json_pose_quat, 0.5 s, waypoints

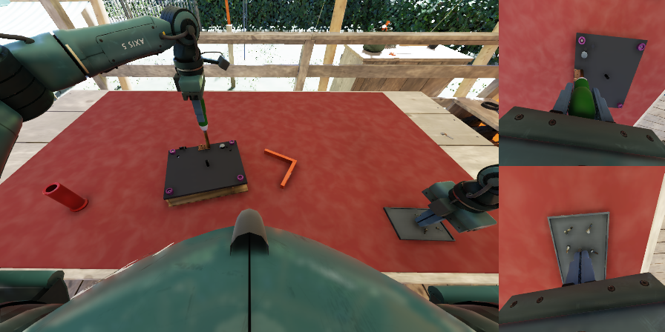R 291 -497 22, 0 0 -100, -99 -12 0, 2. L 557 148 199, -1 1 -100, -100 -9 1, 35. Base. Head 0 50. Camera 106 0 487, 64 0 -77, 0 -100 0
{"right": {"position": [0.291, -0.497, 0.022], "rotation": [0.000, 0.750, -0.662, 0.001], "gripper": 0.002}, "left": {"position": [0.557, 0.148, 0.199], "rotation": [0.001, -0.739, 0.674, 0.006], "gripper": 0.035}, "base": [0.000, 0.000, 0.000], "head": [0.000, 0.872]}

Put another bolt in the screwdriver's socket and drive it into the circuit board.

{"right": {"position": [0.291, -0.496, 0.044], "rotation": [0.000, 0.750, -0.661, 0.000], "gripper": 0.000}, "left": {"position": [0.557, 0.147, 0.202], "rotation": [0.003, -0.747, 0.665, 0.005], "gripper": 0.001}, "head": [0.000, 0.871]}
